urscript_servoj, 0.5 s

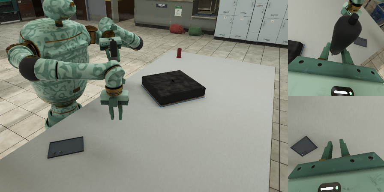R joints 111 28 -103 68 132 -102 133, 632 -207 898, 0 0 -100, 89 45 0, 24. L joints 91 26 -55 132 98 -114 90, 472 11 1059, 56 -48 -67, -65 -76 0, 35. Torso joints 220. Base. Camera 1084 -761 1407, -43 75 -50, 87 49 0
servoj([1.9438, 0.4953, -1.7908, 1.1949, 2.2972, -1.7813, 2.3282]) # right
rq_move(199) # right
servoj([1.5969, 0.4550, -0.9546, 2.2954, 1.7046, -1.9955, 1.5710]) # left
rq_move(174) # left
set_torso([0.220])
set_base([0.000, 0.000, 0.0000])

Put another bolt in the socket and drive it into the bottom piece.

servoj([1.8995, 0.5911, -1.7324, 1.2648, 2.3366, -1.8561, 2.0374]) # right
rq_move(231) # right
servoj([1.3872, 0.4870, -0.7928, 2.3136, 1.5672, -1.7989, 1.1312]) # left
rq_move(195) # left
